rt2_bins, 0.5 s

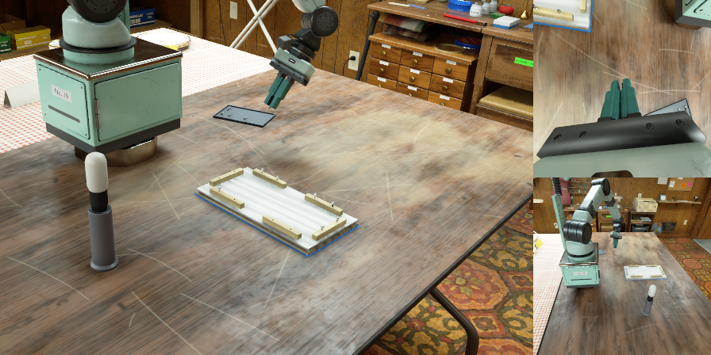R 234 291 115, -16 -53 -83, -94 -17 29, 6. Camera 1155 -823 655, -57 68 -46, 75 66 5

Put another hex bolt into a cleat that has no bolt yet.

0 197 64 123 167 139 107 255
